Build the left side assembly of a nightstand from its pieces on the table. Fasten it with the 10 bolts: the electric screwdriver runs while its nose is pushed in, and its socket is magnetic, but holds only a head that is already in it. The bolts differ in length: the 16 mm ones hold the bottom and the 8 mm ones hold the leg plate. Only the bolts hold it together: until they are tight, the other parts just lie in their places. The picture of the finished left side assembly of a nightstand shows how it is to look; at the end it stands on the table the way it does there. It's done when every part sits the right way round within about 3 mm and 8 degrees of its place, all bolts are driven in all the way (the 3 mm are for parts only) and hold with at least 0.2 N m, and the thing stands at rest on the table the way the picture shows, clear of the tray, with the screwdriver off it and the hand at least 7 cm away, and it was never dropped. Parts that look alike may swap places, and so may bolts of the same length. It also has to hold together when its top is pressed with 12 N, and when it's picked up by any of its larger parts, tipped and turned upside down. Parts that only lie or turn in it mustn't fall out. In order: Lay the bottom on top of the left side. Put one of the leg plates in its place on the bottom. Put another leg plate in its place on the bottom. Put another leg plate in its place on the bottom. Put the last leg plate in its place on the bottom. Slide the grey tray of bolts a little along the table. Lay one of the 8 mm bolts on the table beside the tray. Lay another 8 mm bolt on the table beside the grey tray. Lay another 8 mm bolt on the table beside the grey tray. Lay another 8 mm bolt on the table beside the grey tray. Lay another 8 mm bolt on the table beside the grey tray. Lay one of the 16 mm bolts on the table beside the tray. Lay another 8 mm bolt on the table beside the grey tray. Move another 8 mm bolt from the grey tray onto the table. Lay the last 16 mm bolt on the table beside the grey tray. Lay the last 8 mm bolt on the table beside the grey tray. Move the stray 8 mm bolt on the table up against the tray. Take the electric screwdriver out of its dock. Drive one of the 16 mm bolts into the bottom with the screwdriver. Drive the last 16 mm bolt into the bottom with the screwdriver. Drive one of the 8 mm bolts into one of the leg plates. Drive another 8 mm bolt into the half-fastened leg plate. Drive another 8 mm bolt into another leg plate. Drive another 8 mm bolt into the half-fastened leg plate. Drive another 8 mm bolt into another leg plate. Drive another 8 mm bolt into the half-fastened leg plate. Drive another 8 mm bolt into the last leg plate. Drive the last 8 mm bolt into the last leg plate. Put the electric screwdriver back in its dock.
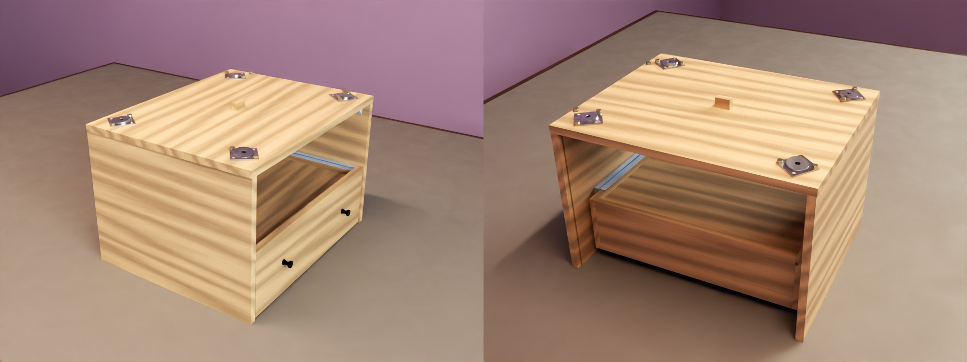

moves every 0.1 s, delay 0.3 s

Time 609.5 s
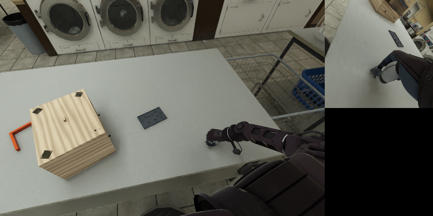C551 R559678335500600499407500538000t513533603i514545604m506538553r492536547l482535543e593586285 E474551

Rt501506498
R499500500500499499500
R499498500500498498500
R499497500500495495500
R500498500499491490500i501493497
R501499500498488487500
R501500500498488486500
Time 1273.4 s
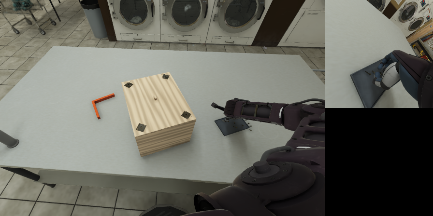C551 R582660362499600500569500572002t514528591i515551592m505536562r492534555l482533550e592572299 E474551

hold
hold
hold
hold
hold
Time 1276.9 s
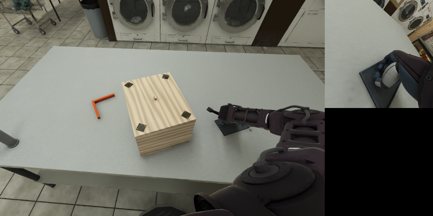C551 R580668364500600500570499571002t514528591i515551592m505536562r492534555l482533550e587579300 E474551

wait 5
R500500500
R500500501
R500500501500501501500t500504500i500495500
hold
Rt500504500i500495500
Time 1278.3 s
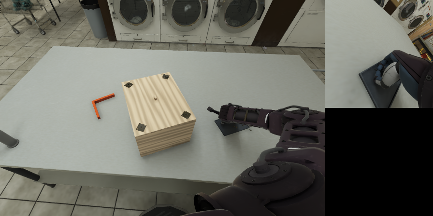C551 R580668364499600500571500571000t515532591i516545592m505536562r492534555l482533550e587580300 E474551

Rm500500497r500500497l501500498
R499500499t501504498i501497498
Rm500500497l501500498
Ri500497499r500500498l500500498
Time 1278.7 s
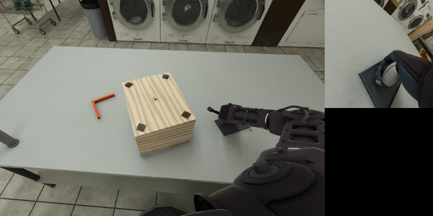C551 R580668364499600500571500571000t514533590i516544591m505536561r492534555l482533550e587580301 E474551

Rm500500497r500500498l500500498
Rr500500498
Rt501503499r500501498l500501499
Rm500501499l500501499
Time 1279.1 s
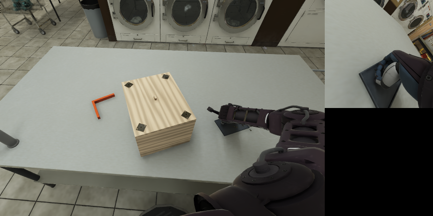C551 R580668364499600500571500571000t515533590i516544591m506536558r492534552l482533547e587580300 E474551

hold
Rr500501499l500501499
Re501517487
hold
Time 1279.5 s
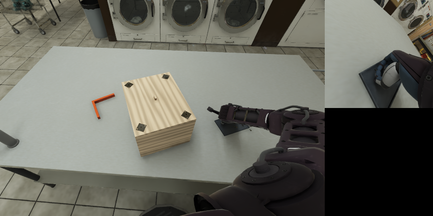C551 R580668364499600500571500571000t515533590i516544591m506537556r492535550l482534545e587580300 E474551

R501499498
R499496500t500503499
R499494500
R500493499
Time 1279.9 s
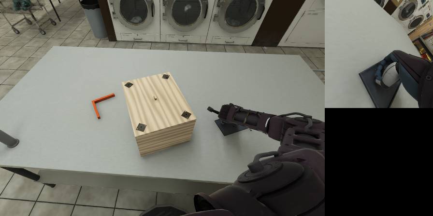C551 R580668364499600500571500571000t515533590i516544591m506537556r492535549l482535545e587583297 E474551

R502492497i501497498
R503492495
R503494496
hold
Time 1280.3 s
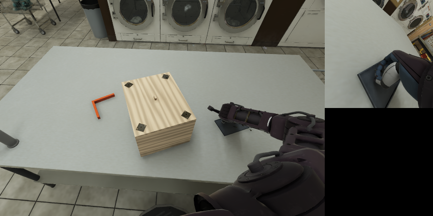C551 R580666364500600500571500571000t515533590i516544592m506537556r492535549l482535545e588582297 E474551

hold
hold
hold
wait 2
R499499499
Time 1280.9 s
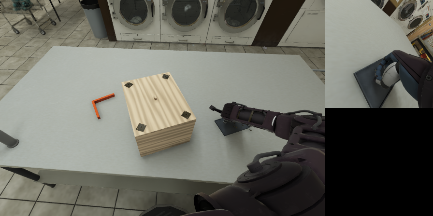C551 R581664363499600500571500571000t515533590i516544591m506537556r492535549l482535545e590580296 E474551

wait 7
Ri500496498
hold
hold
hold
hold
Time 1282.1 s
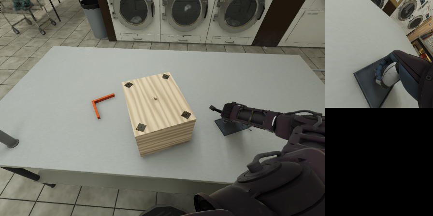C551 R581664363499600500571500571000t515533590i516544592m506537556r492535549l482535545e590580296 E474551

hold
hold
hold
Rt501503499
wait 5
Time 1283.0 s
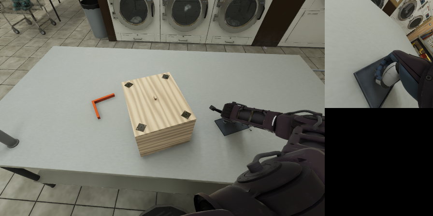C551 R581664363499600500571500571000t515533590i516543592m506537556r492535549l482535545e590580296 E474551

hold
Ri501496497
R499500497500501500500
R499500488500507500500
R499499479500513499500t500503499
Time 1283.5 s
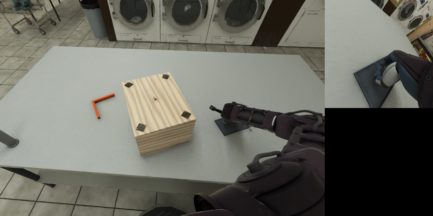C551 R581664363499600500571500571000t515533591i516543592m506537556r492535549l482535545e590580296 E474551

R499499475501515499500
R499499474500515500500
R499499476500516500500
R498499477500516500500
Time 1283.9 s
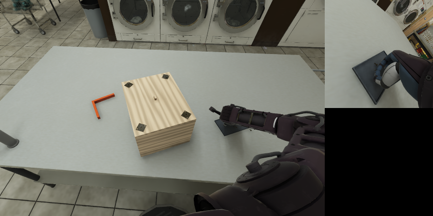C551 R581664357500600501579500561000t515533591i516543591m506537556r492535549l482535545e591579295 E474551

R497499476499516500500t500504498i500498500
R498500477499514500500
R498504483500510500500
R499507491500505500500t500504498i501497498
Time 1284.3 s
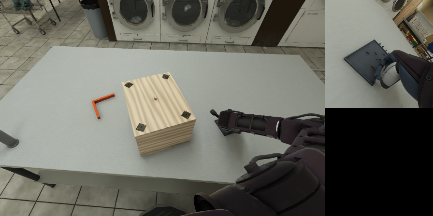C551 R581664347500600502591499542000t515533591i516542590m506537556r492535549l482535545e593579293 E474551

R499508496
R499508498
R499506499
R499505500
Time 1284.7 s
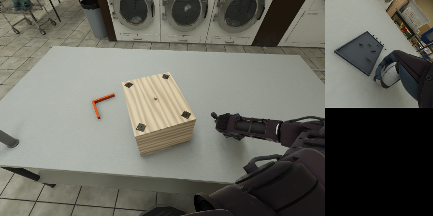C551 R581665341500600501595500530000t515534590i516542591m506537556r492535549l482535545e593580292 E474551

hold
hold
hold
hold
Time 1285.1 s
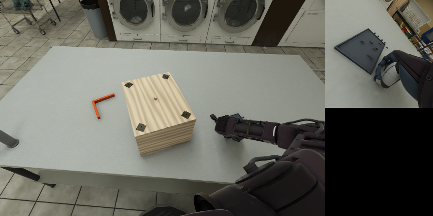C551 R581668341500600501595500530000t515534590i517542591m506537556r492535549l482535545e592582292 E474551

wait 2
Rt500503499i500498499r500500501l500500501
Rt500500499i500501500m500499503
Rt500497500i499505501m500499506r500500503l500499504
Rt500496500i499506501m500499506r500499505l500499503
hold
Ri499502500r500499503l500500501
Rl501499502
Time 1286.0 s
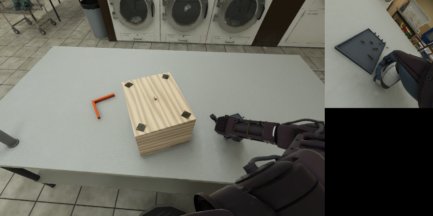C551 R581668341500600501595500531000t515533590i516545592m506536560r492535551l482534547e592582292 E474551

hold
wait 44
R499497499
R500494498t500499500i500501500
R501491495
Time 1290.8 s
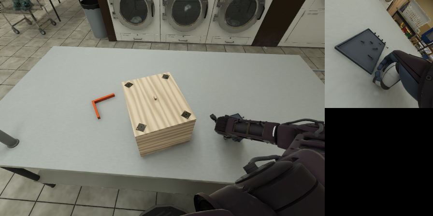C551 R581668341500600501595500531000t515530591i515548592m506536562r492534555l482533550e592582292 E474551

R502490492
R503489491t500499500i500501500
R503489490
R501492492
